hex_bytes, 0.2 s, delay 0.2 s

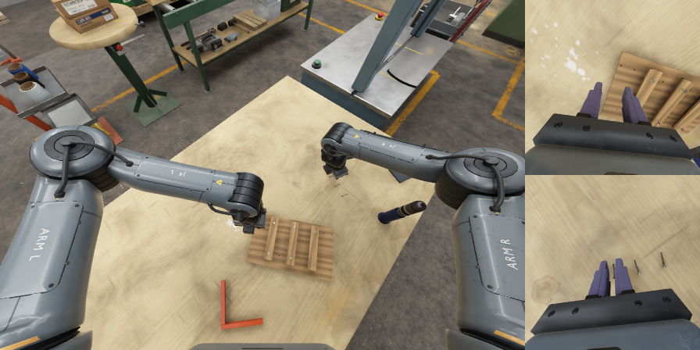R 324 682 345, 41 90 15, 33 1 -94, 14. L -37 643 117, 1 100 -1, 100 -1 -9, 38. Base. Head 0 64. Camera 723, 0 90 44, 100 0 0

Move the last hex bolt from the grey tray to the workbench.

9E88618DD82281E7E4D9880080080080080080099C800800800800800
